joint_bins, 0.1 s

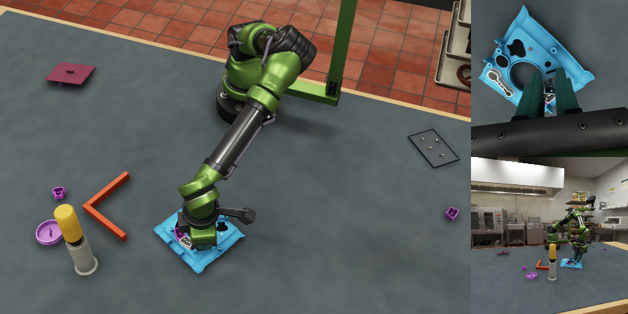R joints -40 55 -50 84 13 84 23, 454 66 44, -17 -7 -98, 88 45 -18, 19. Camera 990 333 993, -61 -23 -76, -35 94 0

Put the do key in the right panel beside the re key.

128 129 129 128 129 127 128 0
